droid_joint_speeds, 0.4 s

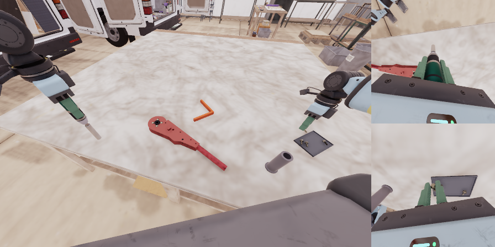R joints 121 72 -106 66 100 -89 151, 460 -607 80, -17 9 -98, 35 -93 -14, 13. L joints 136 47 -96 93 102 -96 -2, 541 278 247, 0 0 -100, 74 68 0, 30. Torso joints 378. Base. Head -10 49. Camera 202 -14 516, 64 -11 -76, -18 -98 0

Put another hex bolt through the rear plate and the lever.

[-0.15, -0.12, 0.21, 0.25, 0.30, 0.05, -0.06, 1.00, 0.00, 0.00, 0.00, 0.00, 0.00, 0.00, 0.00, 1.00, 0.001, 0.000, 0.000, 0.000, 0.00, 0.00]
